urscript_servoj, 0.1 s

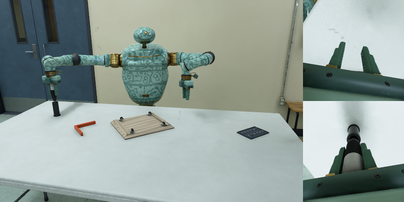R joints 125 76 -108 66 -125 115 146, 487 -624 161, 1 0 -100, 26 97 0, 31. L joints 114 51 -101 100 -117 102 125, 541 269 123, 1 0 -100, 95 31 1, 36. Torso joints 204. Base. Camera 2025 9 578, -95 2 -30, 3 100 -2
servoj([2.1879, 1.3297, -1.8876, 1.1438, -2.1771, 2.0073, 2.5451]) # right
rq_move(183) # right
servoj([1.9981, 0.8888, -1.7715, 1.7519, -2.0353, 1.7873, 2.1784]) # left
rq_move(172) # left
set_torso([0.204])
set_base([0.000, 0.000, 0.0000])

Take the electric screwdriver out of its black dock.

servoj([2.2727, 1.3092, -1.8934, 1.1234, -2.2532, 2.1290, 2.4740]) # right
rq_move(255) # right
servoj([1.9977, 0.8899, -1.7713, 1.7534, -2.0360, 1.7861, 2.1793]) # left
set_base([0.000, 0.000, 0.0002])
